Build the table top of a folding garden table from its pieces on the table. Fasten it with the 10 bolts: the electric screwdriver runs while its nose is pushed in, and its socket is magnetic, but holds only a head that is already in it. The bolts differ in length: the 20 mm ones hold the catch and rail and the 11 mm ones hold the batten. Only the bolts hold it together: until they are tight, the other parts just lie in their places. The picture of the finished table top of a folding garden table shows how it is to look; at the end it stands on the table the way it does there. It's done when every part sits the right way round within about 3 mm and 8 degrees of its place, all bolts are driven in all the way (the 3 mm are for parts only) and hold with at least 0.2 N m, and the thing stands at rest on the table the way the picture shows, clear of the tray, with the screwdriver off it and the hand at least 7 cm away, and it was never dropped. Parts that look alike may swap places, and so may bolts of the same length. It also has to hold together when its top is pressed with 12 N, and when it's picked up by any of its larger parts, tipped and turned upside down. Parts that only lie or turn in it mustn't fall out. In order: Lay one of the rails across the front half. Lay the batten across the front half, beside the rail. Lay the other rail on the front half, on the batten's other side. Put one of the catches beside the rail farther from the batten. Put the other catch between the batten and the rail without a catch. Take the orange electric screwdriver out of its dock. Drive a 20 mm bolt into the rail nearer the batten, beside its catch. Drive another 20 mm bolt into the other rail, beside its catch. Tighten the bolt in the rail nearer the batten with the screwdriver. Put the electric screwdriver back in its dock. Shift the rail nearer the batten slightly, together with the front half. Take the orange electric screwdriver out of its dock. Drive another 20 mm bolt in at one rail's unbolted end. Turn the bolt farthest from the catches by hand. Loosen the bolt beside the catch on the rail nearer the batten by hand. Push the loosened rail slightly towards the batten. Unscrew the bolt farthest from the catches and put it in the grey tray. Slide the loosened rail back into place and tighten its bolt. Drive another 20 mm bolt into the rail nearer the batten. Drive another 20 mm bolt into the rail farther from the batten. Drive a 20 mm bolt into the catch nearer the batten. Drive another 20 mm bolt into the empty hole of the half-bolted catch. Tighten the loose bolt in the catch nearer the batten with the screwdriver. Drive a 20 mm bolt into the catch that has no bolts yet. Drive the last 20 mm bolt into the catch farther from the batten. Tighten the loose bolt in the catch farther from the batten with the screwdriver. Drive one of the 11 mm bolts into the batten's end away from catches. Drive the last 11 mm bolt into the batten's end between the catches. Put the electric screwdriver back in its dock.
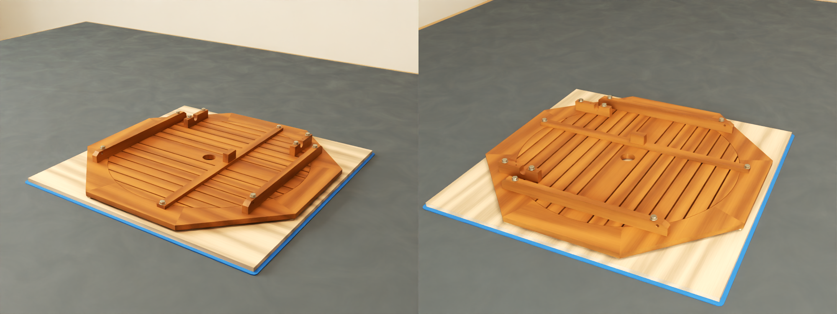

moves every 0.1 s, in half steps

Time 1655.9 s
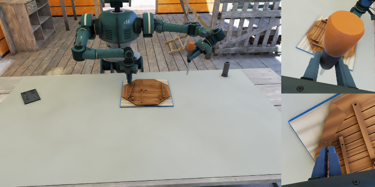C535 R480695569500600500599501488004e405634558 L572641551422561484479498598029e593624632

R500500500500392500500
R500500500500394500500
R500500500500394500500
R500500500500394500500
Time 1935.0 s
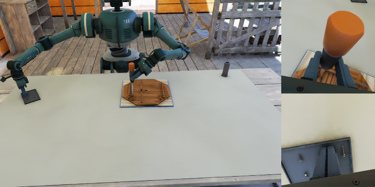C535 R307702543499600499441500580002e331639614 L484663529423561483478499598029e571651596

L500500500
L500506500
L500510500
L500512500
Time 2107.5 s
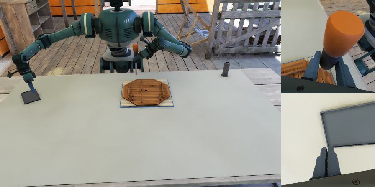C535 R332688532516598487443520580002e329634614 L487651574429561535544499590029e575652603

R602478513487506469500 L427470442500468500500
R602482513490506467500 L427472442500468500500
R600484513494506466500 L427474440500466502500
R597484515498506466500 L427476438500466502500
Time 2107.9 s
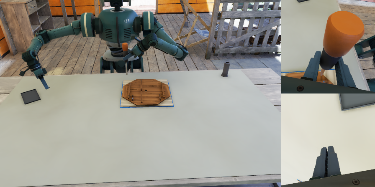C535 R354684535537591479453538580002e327629621 L471645562423561518521498598029e566652591

R599484517500508464500 L427478438498466500500
R601484517502510462500 L429480439498466500500
R602484513504510460500 L433480441500466502500
R602484511508508460500 L435478443500468502500
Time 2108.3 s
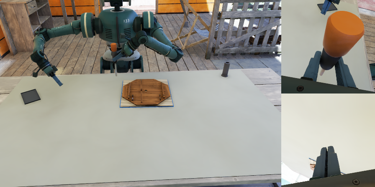C535 R376680538558578477470547583002e326627623 L456640549421561498496498600029e555649581

R604488513510508460500 L438476447498472500500
R603488515514510461500 L454480460498478500500
R603486515518510461500 L471486475500484502500
R605484515520508461500 L487494487
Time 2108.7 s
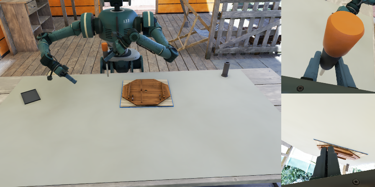C535 R399677542577560479490544589002e328636622 L445636540422561485480498598029e546646574

R605486515522508461500
R601486515526508461500 L500500498498500500500
R599484515528508461500
R598488513532506463500
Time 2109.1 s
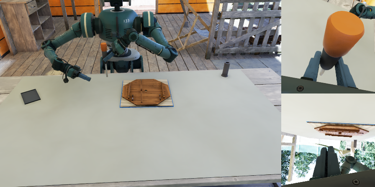C535 R422674545591539484506526596002e334649618 L445636540422561484479499598029e546646574

R594494508532506465500 L502498500
R584496504527504473500
R572500503523504479500
R558502499515502487500
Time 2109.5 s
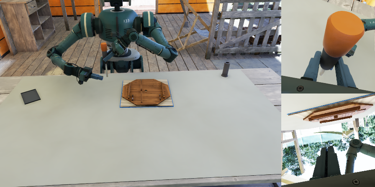C535 R441673546597522487513503599002e343661613 L445636540422561484479499598029e546645574

R544504496506502494500
R528504497502500498500
R514504499
R504502500
